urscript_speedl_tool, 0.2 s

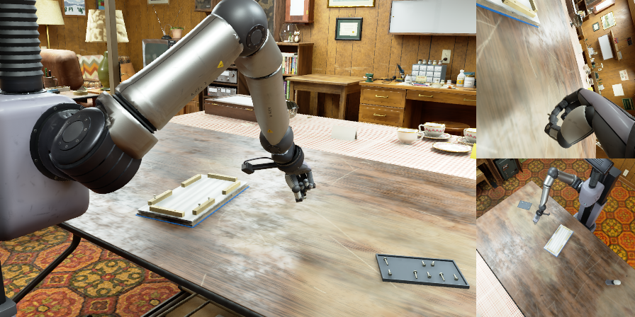R 155 384 988, 29 95 -10, 35 -1 94, 0, tips 15 34 90, 16 45 92, 6 36 59, -8 34 52. Base. Camera 438, 0 27 96, 100 -1 0

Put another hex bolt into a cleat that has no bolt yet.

speedl(in_tool([0.139, 0.118, -0.054, -0.20, -0.23, -0.64]), a=5)
rq_move(255)
set_thumb([0.000, 0.000, 0.000])
set_index([0.000, 0.000, 0.000])
set_middle([0.000, 0.000, 0.000])
set_ring([0.000, 0.000, 0.000])
set_base([0.000, 0.000, 0.00])
